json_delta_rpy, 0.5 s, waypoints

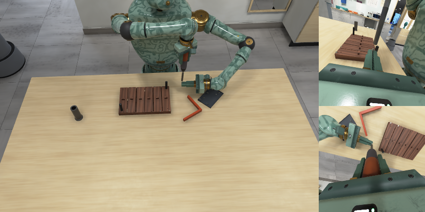R 440 121 298, 0 -1 -100, 50 -87 1, 34. L 442 129 107, -8 -99 -8, -100 8 1, 2. Base. Camera 1361 -21 1190, -58 0 -82, 2 100 -1

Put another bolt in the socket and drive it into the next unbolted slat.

{"right": {"position": {"x": -0.5, "y": 0.2, "z": 1.8}, "rotation": {"roll": 0.2, "pitch": 0.1, "yaw": 0.4}, "grip": 0.00}, "left": {"position": {"x": -1.1, "y": -0.4, "z": 17.8}, "rotation": {"roll": 0.4, "pitch": -0.3, "yaw": 0.0}, "grip": 0.05}, "base": {"forward": 0.0, "left": 0.4, "turn_left": 0.0}}
